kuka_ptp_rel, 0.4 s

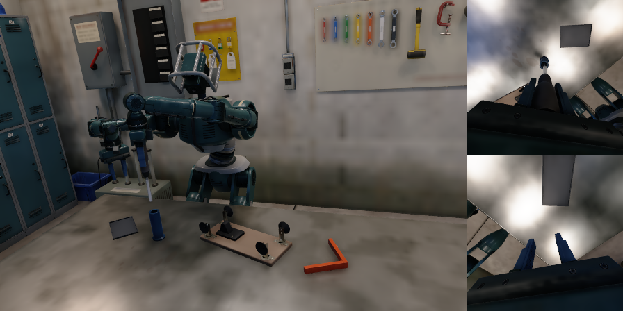R joints 94 53 -83 109 -84 99 -4, 431 -230 182, 0 0 -100, 87 -49 0, 40. L joints 110 -2 -88 38 -78 104 -18, 573 20 307, 2 -3 -100, -86 -50 0, 35. Torso joints 309. Base. Camera 1487 748 677, -87 -37 -32, -36 93 -10

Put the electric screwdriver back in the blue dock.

L: PTP_REL {A1 -4.60, A2 4.20, A3 -1.20, A4 8.97, A5 -1.38, A6 -5.02, A7 3.85}
L: GRIP(0.0)
